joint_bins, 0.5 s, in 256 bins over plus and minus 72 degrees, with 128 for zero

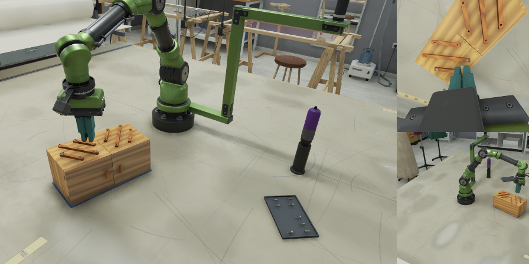R joints -9 29 -2 81 -28 89 126, 453 53 938, -7 -5 -100, -58 81 0, 6. Camera 879 607 1348, -75 -42 -51, -52 85 6

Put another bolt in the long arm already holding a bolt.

137 151 116 91 112 170 116 0
